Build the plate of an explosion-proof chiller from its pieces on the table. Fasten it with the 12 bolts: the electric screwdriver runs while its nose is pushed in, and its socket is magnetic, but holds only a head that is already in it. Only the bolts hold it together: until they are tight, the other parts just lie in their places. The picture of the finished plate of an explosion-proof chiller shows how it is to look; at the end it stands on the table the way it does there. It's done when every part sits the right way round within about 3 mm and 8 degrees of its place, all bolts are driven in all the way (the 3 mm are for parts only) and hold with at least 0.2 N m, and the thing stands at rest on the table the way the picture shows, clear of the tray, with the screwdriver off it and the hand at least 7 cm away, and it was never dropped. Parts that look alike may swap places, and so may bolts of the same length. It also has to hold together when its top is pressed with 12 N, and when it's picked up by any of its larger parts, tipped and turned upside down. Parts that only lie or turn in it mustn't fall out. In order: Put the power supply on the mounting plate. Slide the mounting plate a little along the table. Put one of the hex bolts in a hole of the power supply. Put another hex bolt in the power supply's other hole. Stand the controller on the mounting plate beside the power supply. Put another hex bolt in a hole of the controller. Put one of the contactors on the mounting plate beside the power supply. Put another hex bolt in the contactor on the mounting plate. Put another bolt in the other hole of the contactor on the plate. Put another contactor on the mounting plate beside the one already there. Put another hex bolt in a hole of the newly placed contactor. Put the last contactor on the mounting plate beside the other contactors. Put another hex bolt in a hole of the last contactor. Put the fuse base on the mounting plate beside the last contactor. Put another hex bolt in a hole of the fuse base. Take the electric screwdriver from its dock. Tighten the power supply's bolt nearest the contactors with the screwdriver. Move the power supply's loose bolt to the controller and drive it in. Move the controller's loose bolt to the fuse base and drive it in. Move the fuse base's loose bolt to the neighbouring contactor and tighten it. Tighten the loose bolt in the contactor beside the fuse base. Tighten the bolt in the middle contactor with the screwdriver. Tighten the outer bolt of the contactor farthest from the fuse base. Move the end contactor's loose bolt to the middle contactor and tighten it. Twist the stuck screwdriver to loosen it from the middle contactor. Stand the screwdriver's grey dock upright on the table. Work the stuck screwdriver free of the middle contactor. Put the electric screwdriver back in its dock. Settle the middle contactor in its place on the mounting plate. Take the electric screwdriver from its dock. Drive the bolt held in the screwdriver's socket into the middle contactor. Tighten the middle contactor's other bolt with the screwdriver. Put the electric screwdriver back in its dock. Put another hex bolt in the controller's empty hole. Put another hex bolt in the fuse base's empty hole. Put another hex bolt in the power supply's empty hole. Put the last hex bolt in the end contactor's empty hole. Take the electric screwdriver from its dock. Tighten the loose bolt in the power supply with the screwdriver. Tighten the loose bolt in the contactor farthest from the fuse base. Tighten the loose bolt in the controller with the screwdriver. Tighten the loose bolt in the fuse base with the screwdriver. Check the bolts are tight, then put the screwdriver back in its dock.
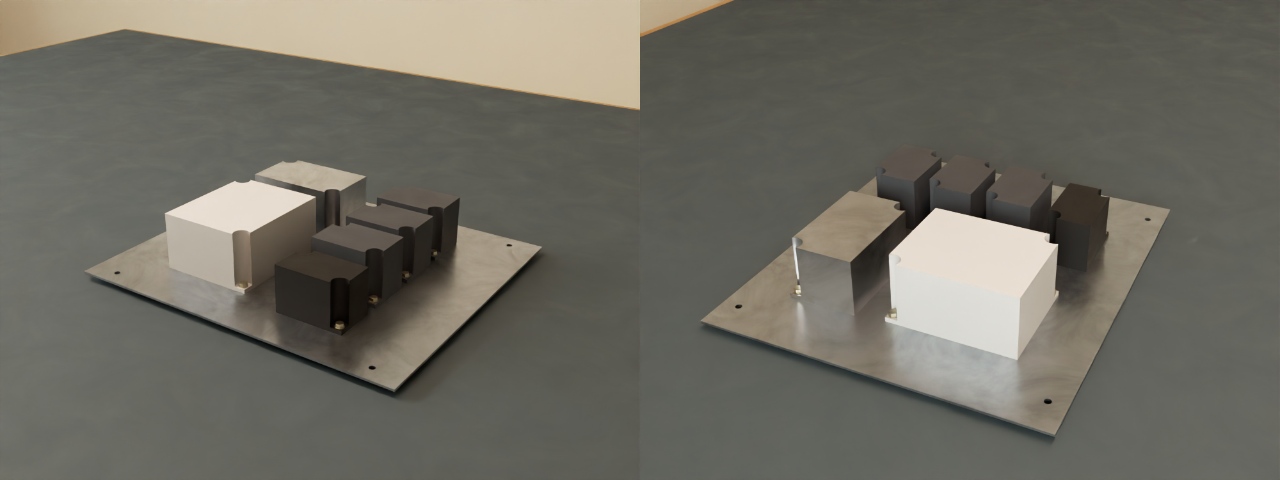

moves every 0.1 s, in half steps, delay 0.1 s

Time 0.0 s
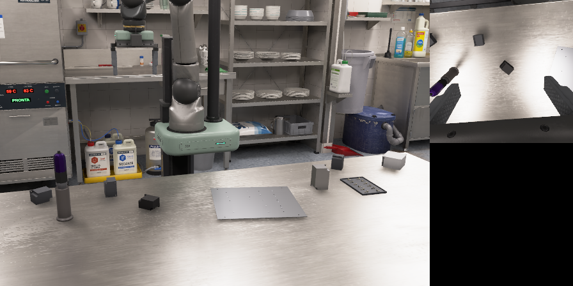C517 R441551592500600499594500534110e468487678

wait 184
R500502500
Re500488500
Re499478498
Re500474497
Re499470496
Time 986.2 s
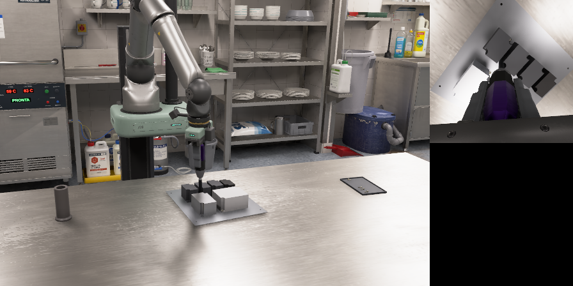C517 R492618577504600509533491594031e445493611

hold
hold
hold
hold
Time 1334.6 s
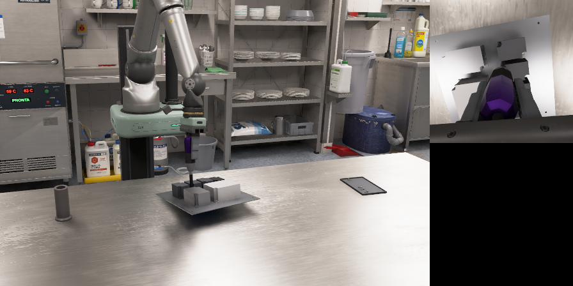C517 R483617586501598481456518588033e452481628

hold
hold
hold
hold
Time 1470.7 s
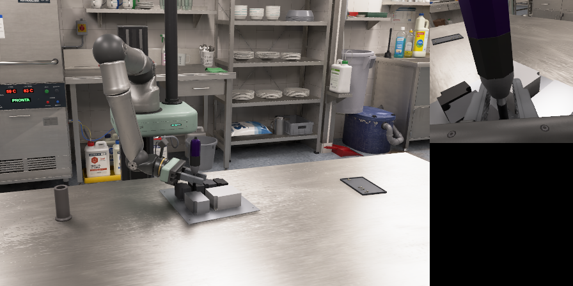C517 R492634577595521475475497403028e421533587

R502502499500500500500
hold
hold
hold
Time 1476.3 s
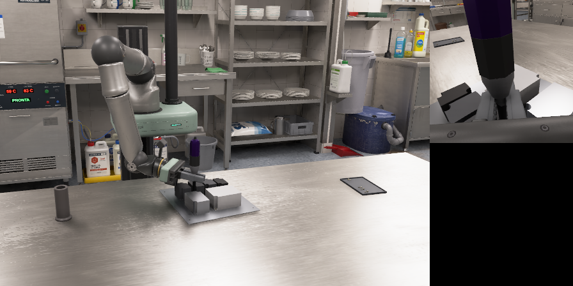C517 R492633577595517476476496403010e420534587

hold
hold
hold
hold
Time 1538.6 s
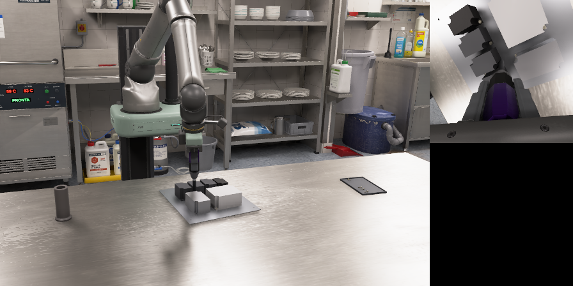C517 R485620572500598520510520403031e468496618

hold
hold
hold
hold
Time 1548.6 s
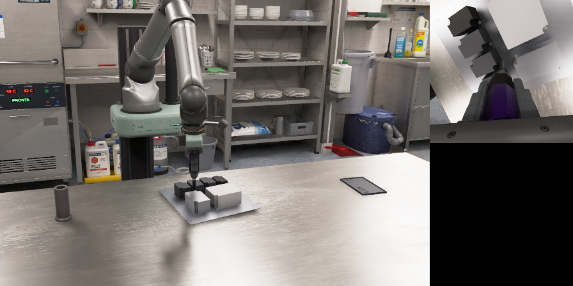C517 R485620570499597524510524404031e468498616

R497528497
R499526496510502499500
hold
hold
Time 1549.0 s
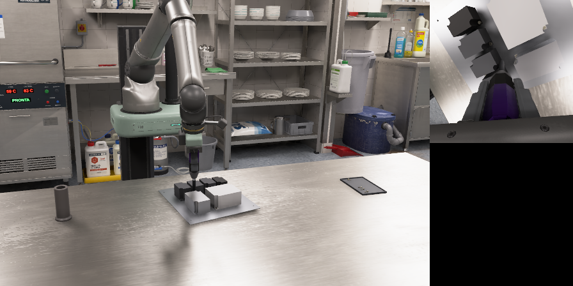C517 R485620571499598522510522403031e468497618

hold
hold
hold
hold
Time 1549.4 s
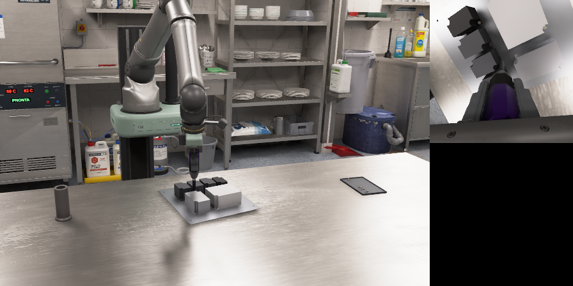C517 R485620571499598521510521403031e468496618

hold
hold
hold
hold
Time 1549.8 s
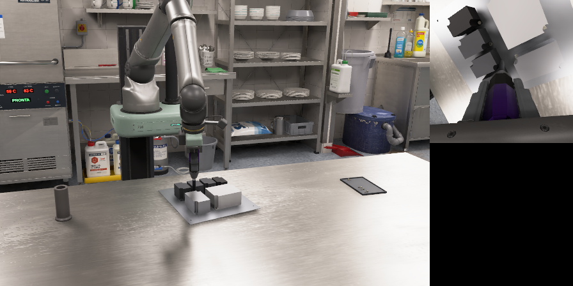C517 R485620571499598522510522403031e468497618

hold
hold
hold
hold
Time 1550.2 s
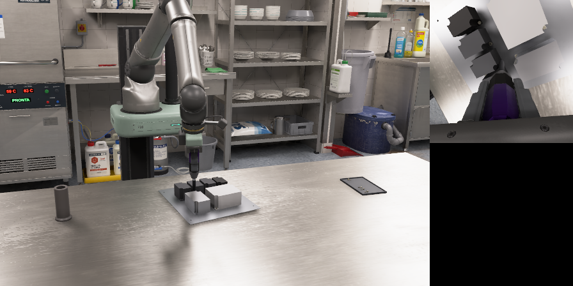C517 R485620571499598522510521403031e468496618

hold
hold
hold
hold
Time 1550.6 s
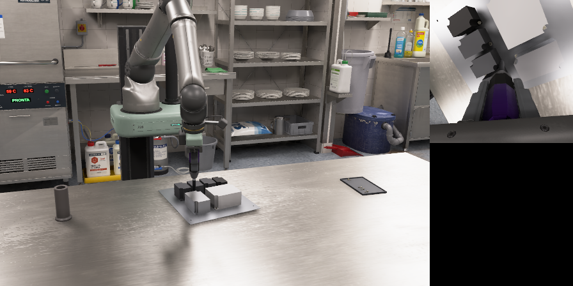C517 R485620571499598522510522403031e468497618

hold
hold
hold
hold
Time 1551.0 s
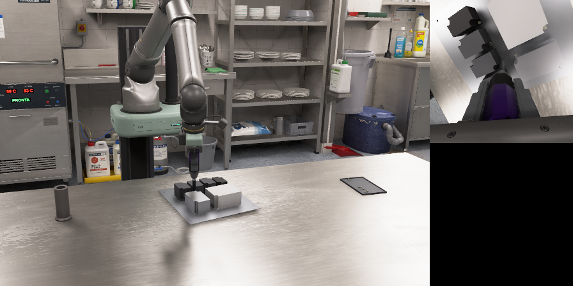C517 R485620571499598522510522403031e468497618

hold
hold
hold
hold
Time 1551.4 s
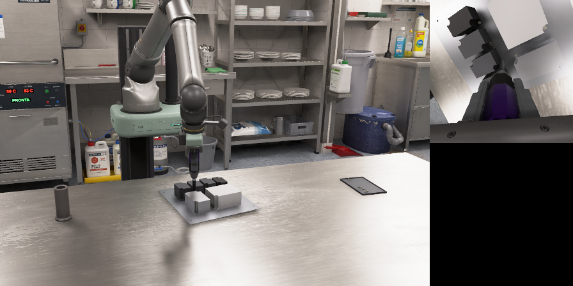C517 R485620571499598522510522403031e468497618

hold
hold
hold
hold
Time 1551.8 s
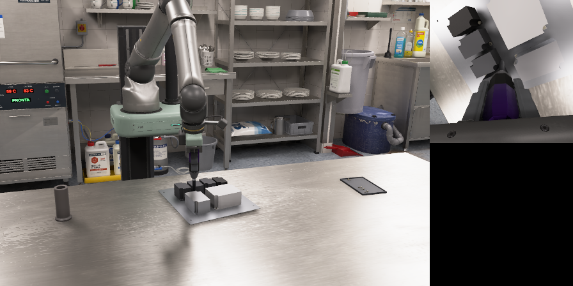C517 R485620571499598521510521403031e468496618

hold
hold
hold
hold
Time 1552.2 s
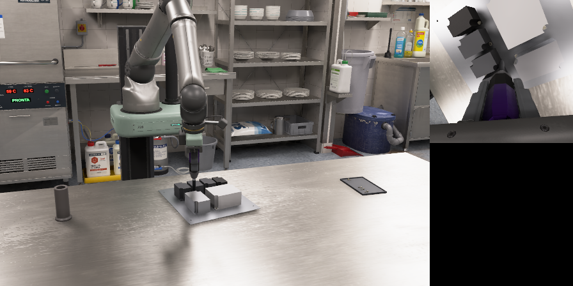C517 R485620571499598521510521403031e468496618

hold
hold
hold
hold
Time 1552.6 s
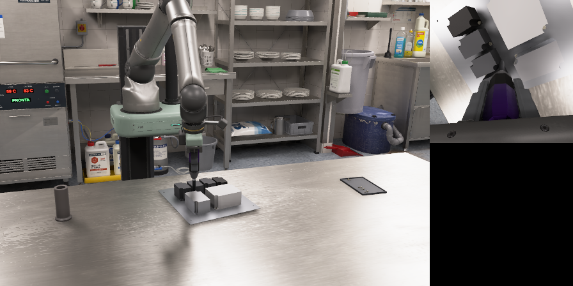C517 R485620571499598521510521403031e468496618

hold
hold
hold
hold
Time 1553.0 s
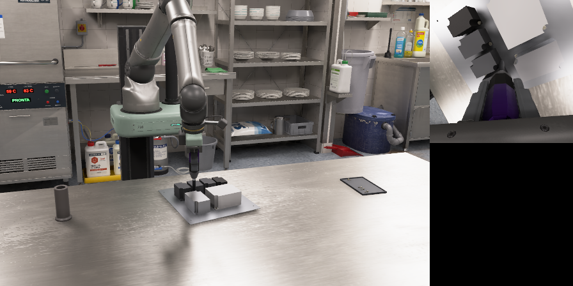C517 R485620571499598522510522403031e468496618

hold
hold
R499528493513490497500
R498528494512476492500
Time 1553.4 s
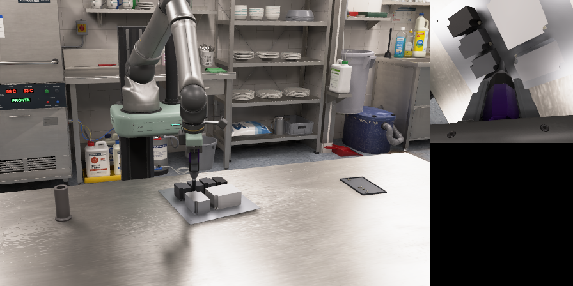C517 R485620571499598522510522403031e468497618

R498528494512468490500
R496526493514466488500
R498526491514466488500
R498526491514466488500
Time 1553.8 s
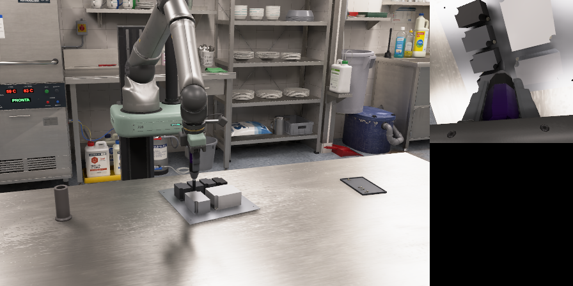C517 R485621571499598521533520408031e466496617

R498528491512466490500
R498528491512466490500
R498528491512476492500
R496528493512492495500
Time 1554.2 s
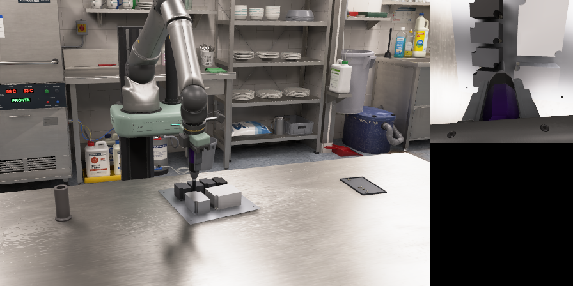C517 R486621571499598522557518420031e463496615

hold
hold
R497526490
R497526490
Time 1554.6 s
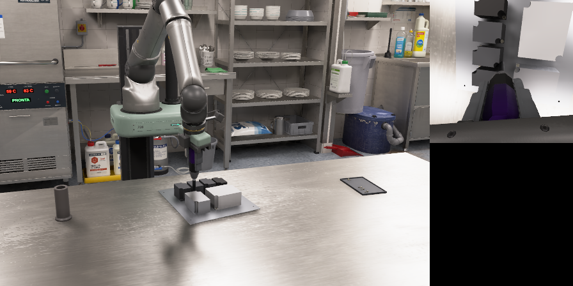C517 R486621571500598522561517423030e463496615

hold
hold
hold
hold
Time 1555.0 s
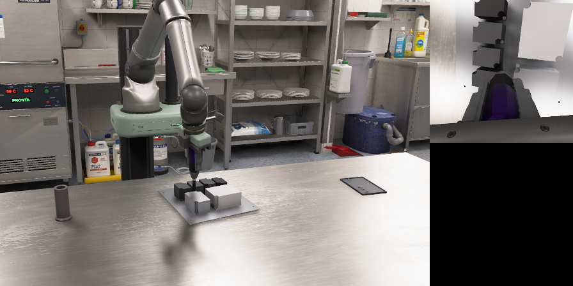C517 R486621571500598522561517423031e463496615

hold
hold
hold
hold
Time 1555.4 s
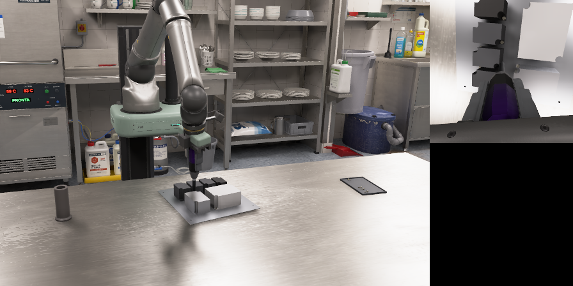C517 R486621571500598522561518423031e463496615

hold
R495526488511514501500
R497526490511528507500
R497526490509536508500
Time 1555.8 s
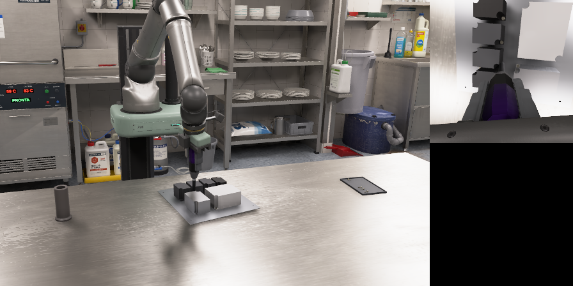C517 R486621571500597523556519419031e463496615

R497526490511536509500
R495526491512536508500
R495528491511538509500
R495526491511538509500
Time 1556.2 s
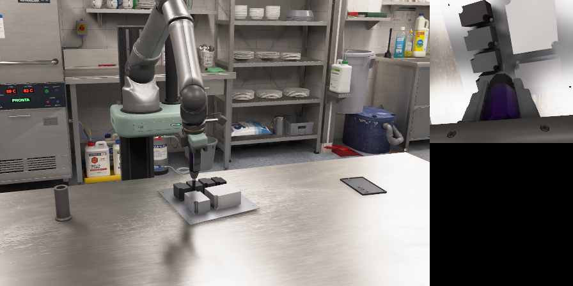C517 R485621571500598522535521408031e465496616

R495526491512536508500
R496526493512524505500
R496526493513510502500
hold
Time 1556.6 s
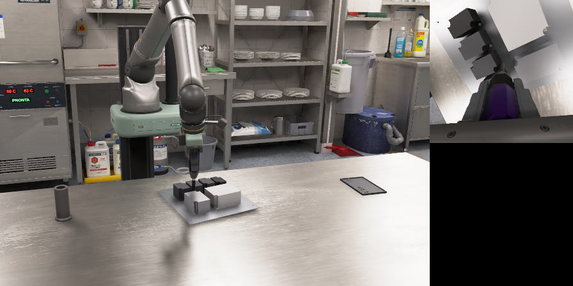C517 R485621571500598521511521403031e468496618

hold
hold
hold
hold
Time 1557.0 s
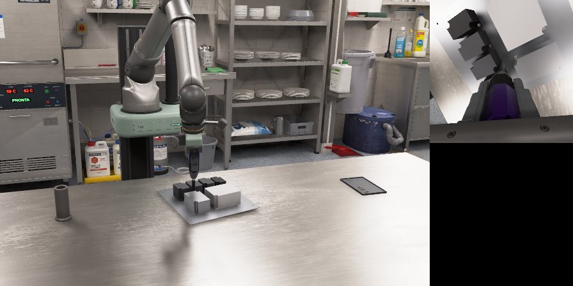C517 R485621571500598521510521403031e468496618

hold
hold
hold
R498526491
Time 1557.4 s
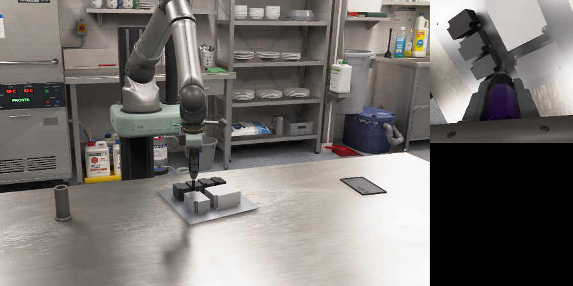C517 R485621571500598521510521403031e468496618

hold
R501526492513502502500
R505526493512500505500
R505528493512500505500
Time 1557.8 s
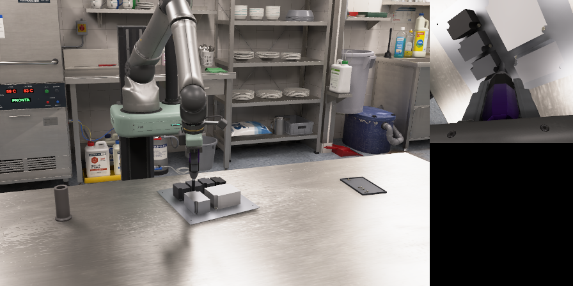C517 R485621571499598522510522403031e468497618

R505528493512500505500
R505526493512500505500
R505526493512500505500
R505526493511500507500
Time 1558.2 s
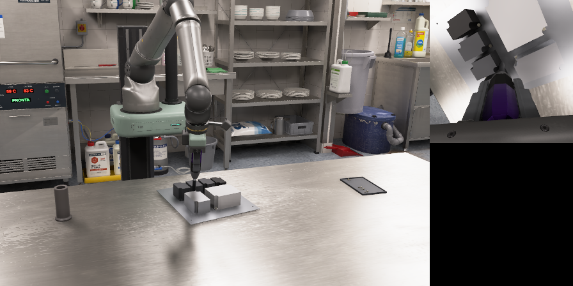C517 R486621571495598521510522403031e471498619

R506526495511500509500
hold
hold
hold
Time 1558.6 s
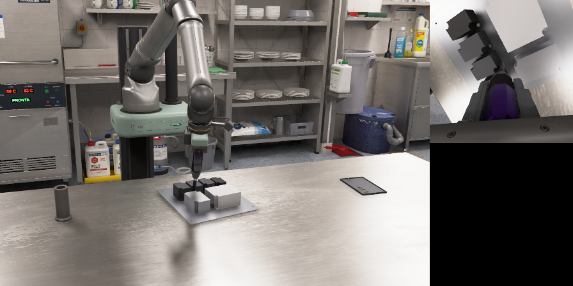C517 R487621571493598521510521403031e473498619

hold
hold
hold
hold
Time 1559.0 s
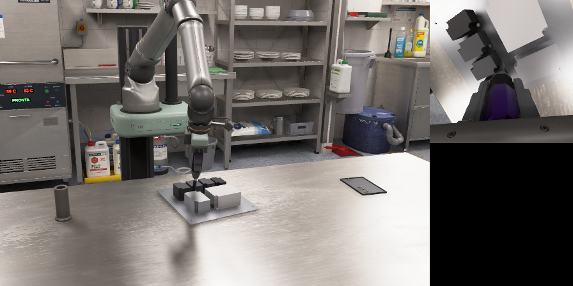C517 R487621571492598521510521403031e473498619

hold
hold
hold
hold
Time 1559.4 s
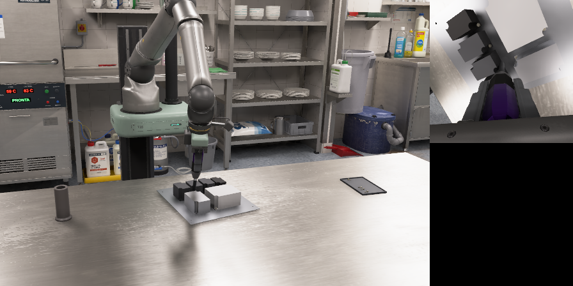C517 R487621571492598521510522403031e473498619

hold
R499524493513500502500
R498524491513502500500
R495524491513502497500
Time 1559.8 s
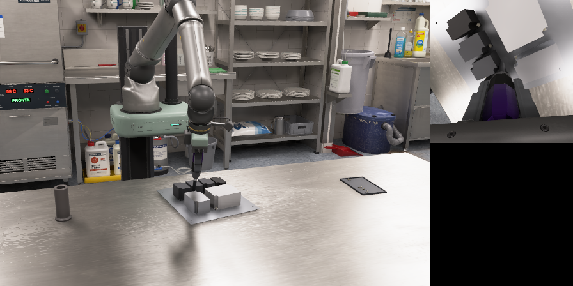C517 R487621571493598521510522403031e472498619

R494524492515502496500
R494524492513504494500
R491524492513504494500
R491526492513504494500
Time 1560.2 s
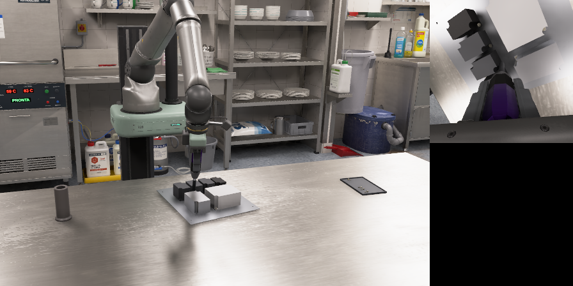C517 R486621571496598521510522403031e471497619

R491526492513504494500
R489526493512504492500
R488526492512504490500
R486526493512504490500
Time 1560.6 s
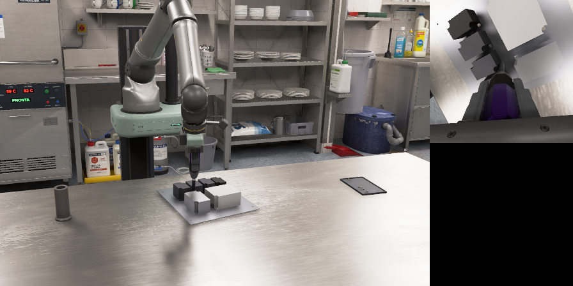C517 R485621571499598521510521403031e468496618

R488526495512504490500
R488526495512504490500
R488526495512504490500
R488526495511504491500
